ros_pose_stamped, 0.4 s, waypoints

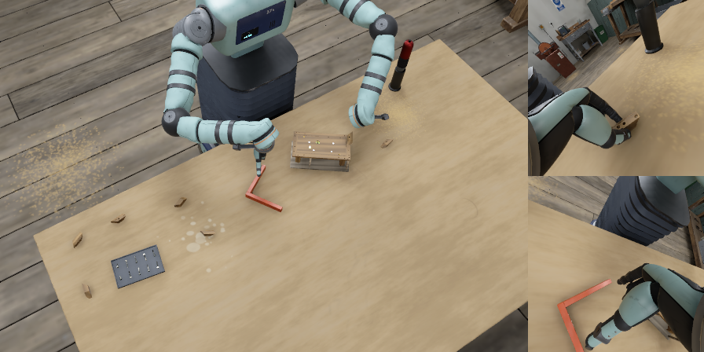R 506 -239 125, 31 -22 -92, -74 55 -38, 60, tips 13 -11 103, 13 88 104, 5 36 62. L 479 215 12, 10 24 -96, 93 -36 1, 5, tips 14 -27 104, 13 -51 105, 6 -37 58. Base. Camera 1254 -688 1492, -44 27 -86, 53 85 0
right_pose: {position: {x: 0.5063, y: -0.2394, z: 0.1250}, orientation: {x: -0.441, y: 0.876, z: -0.173, w: 0.093}}
right_gripper: {position: 0.0605}
right_thumb: {thumb_x: 0.0126, thumb_y: -0.0110, thumb_z: 0.1031}
right_index: {index_x: 0.0132, index_y: 0.0877, index_z: 0.1043}
right_middle: {middle_x: 0.0050, middle_y: 0.0364, middle_z: 0.0625}
left_pose: {position: {x: 0.4787, y: 0.2154, z: 0.0121}, orientation: {x: -0.818, y: -0.560, z: -0.112, w: 0.073}}
left_gripper: {position: 0.0047}
left_thumb: {thumb_x: 0.0135, thumb_y: -0.0268, thumb_z: 0.1043}
left_index: {index_x: 0.0130, index_y: -0.0514, index_z: 0.1049}
left_middle: {middle_x: 0.0056, middle_y: -0.0366, middle_z: 0.0575}
base: {forward: 0.0000, left: 0.0000, turn_left: 0.000}

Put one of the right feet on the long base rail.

right_pose: {position: {x: 0.5060, y: -0.2366, z: 0.1276}, orientation: {x: -0.427, y: 0.886, z: -0.158, w: 0.087}}
right_gripper: {position: 0.0554}
right_thumb: {thumb_x: 0.0126, thumb_y: -0.0060, thumb_z: 0.1046}
right_index: {index_x: 0.0132, index_y: 0.0827, index_z: 0.1058}
right_middle: {middle_x: 0.0050, middle_y: 0.0363, middle_z: 0.0627}
left_pose: {position: {x: 0.4789, y: 0.2155, z: 0.0201}, orientation: {x: -0.818, y: -0.560, z: -0.111, w: 0.074}}
left_gripper: {position: 0.0000}
left_thumb: {thumb_x: 0.0135, thumb_y: -0.0380, thumb_z: 0.1007}
left_index: {index_x: 0.0141, index_y: -0.0421, index_z: 0.1020}
left_middle: {middle_x: 0.0056, middle_y: -0.0366, middle_z: 0.0538}
